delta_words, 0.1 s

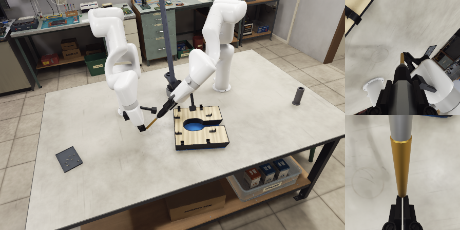R -205 816 892, 19 98 3, 14 1 -99, 2. L -52 698 914, -70 71 -10, -45 -54 -71, 29. Camera 923, -4 64 77, 100 6 0

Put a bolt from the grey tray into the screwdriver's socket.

R right 1 up 1 near 1 tipaway 0 open 14 L left 1 down 1 away 1 tipaway 0 close 29
